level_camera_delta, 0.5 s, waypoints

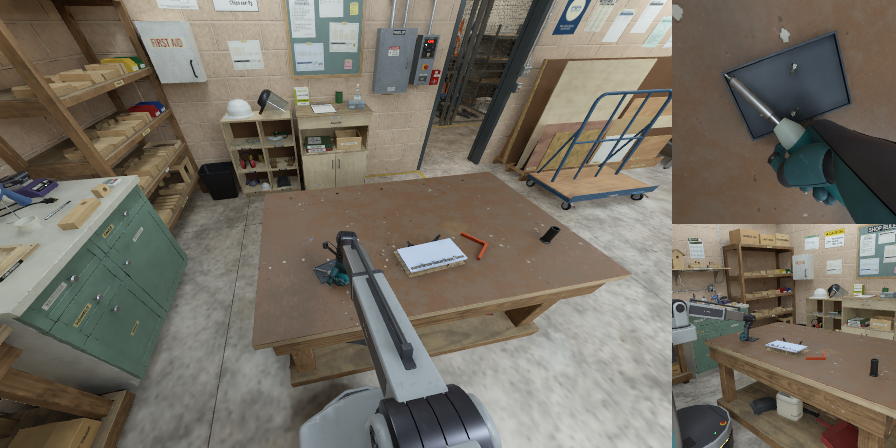R -18 852 531, -43 47 -77, 33 88 35, 0, tips 36 65 101, 19 32 73, 5 28 74, -8 26 68, -20 27 68. Base. Camera 872, 0 67 74, 100 0 0

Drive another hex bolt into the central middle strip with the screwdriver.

R494501501500500499500t499503498i501499494m500501501r501500493l503501484 B500500500
